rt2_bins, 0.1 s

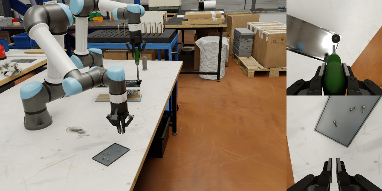R 587 -529 78, 0 3 -100, -100 -8 0, 8. L 519 38 289, 2 -1 -100, 87 50 1, 30. Camera 982 -1584 703, -24 89 -38, 97 24 -4

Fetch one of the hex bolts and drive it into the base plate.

0 128 119 127 127 128 142 229 128 128 128 128 128 128 255
